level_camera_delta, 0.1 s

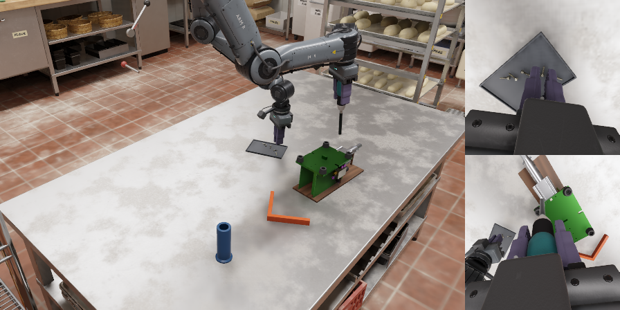R 363 549 1232, 12 99 5, 31 1 -95, 34. L 189 806 1396, 0 100 0, 32 0 -95, 10. Base. Camera 1616, 1 53 85, 100 -1 0

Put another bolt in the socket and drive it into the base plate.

R502509495494505513490 L500501499500500500500 B500500500
